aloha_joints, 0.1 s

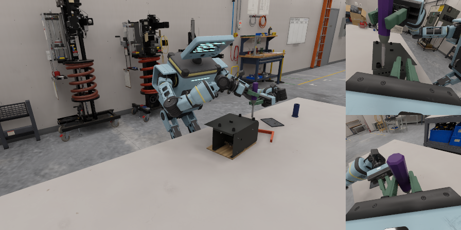R joints 99 24 -50 94 -113 52 3, 649 5 302, 53 76 -38, 82 -57 0, 29. L joints 90 21 -41 63 -54 83 -73, 595 55 226, -24 -96 -14, -97 24 0, 14. Torso joints 361. Base. Camera 1378 -1003 624, -80 50 -35, 54 84 -4
[1.579, 0.367, -0.713, 1.097, -0.936, 1.455, -1.277, 0.13, 1.728, 0.424, -0.881, 1.645, -1.969, 0.908, 0.045, 0.26, 0.361, 0.000, 0.000, 0.000]

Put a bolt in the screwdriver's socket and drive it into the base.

[1.579, 0.366, -0.713, 1.096, -0.936, 1.456, -1.278, 0.13, 1.727, 0.427, -0.879, 1.646, -1.965, 0.909, 0.044, 0.00, 0.361, 0.000, 0.000, 0.000]
